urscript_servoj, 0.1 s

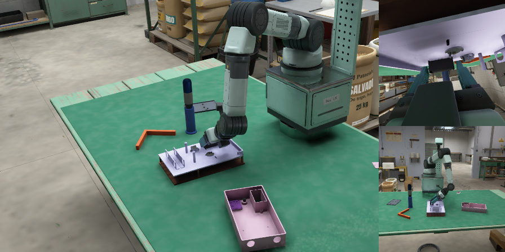R joints -19 62 4 104 -57 60 -13, 407 -28 69, -6 -76 -64, 100 -8 0, 70. Camera 1069 1182 854, -38 -80 -46, -88 46 -8
servoj([-0.3367, 1.0879, 0.0657, 1.8127, -1.0011, 1.0453, -0.2212])
rq_move(66)

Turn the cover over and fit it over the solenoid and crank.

servoj([-0.3340, 1.0361, 0.1084, 1.7970, -0.9431, 1.0698, -0.2600])
